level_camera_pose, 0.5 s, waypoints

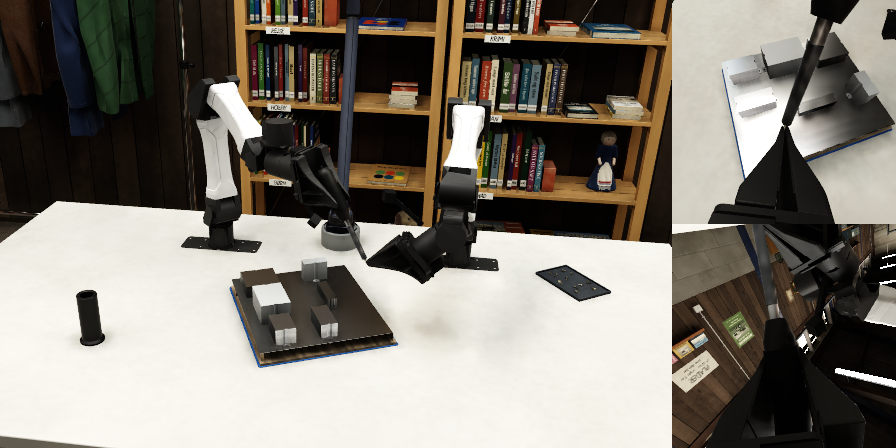R 16 523 1325, 68 -6 -73, 71 -17 68, 33. L 82 639 1295, -75 66 3, 16 14 98, 1. Camera 791, 1 40 92, 100 -2 0
R504631581568494427571483568033 L521660574425566503516514598001

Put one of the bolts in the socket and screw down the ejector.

R504631581553498415581474552023 L520660574423563492506520598000
